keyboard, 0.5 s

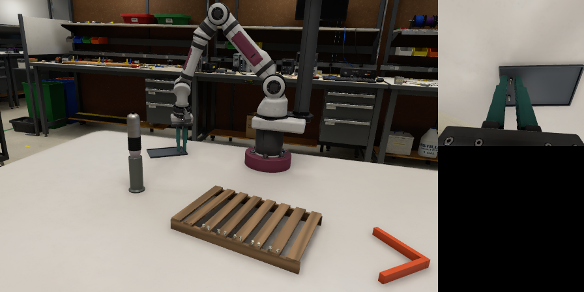R -136 403 1203, -3 99 12, -97 0 -25, 12. Camera 428, 1 31 95, 100 -3 0

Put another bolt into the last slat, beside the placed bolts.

> a1 f5 s1
